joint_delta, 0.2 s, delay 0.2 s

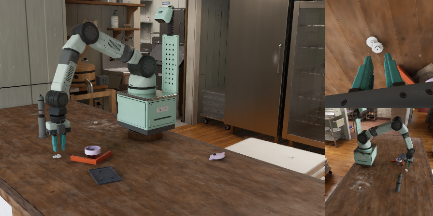R joints 3 58 10 96 -18 28 -64, 506 7 50, 0 0 -100, -99 13 0, 24. Camera 1214 1442 597, -66 -71 -23, -74 68 1

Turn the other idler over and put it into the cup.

R501503500500498497498500
